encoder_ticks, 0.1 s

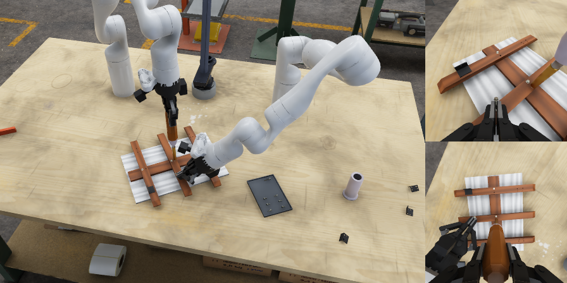R joints 35 27 -11 87 5 65 -107, 413 -5 226, 1 1 -100, -86 -50 -1, 30. L joints -22 63 -51 105 5 21 80, 489 47 53, -4 -67 -74, -100 3 2, 2. Camera 1254 307 1014, -69 -15 -71, -21 98 0
2450,2358,1924,3038,2110,2793,831,30,1800,2762,1464,3247,2099,2287,2963,2

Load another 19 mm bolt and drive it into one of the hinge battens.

2412,2322,1923,3038,2083,2808,863,0,1802,2763,1466,3247,2099,2289,2962,0
